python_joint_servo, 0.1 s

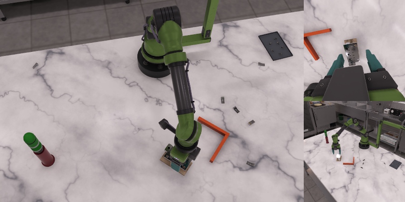R joints 7 35 6 84 -24 72 -64, 484 -19 109, 0 0 -100, 70 -71 0, 70. Camera 816 -187 1096, -49 10 -86, 20 98 0
arm.servo_j([0.114, 0.613, 0.109, 1.469, -0.419, 1.251, -1.120])
arm.gripper.move(0.070)

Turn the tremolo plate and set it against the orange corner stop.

arm.servo_j([0.121, 0.605, 0.110, 1.511, -0.406, 1.209, -1.108])
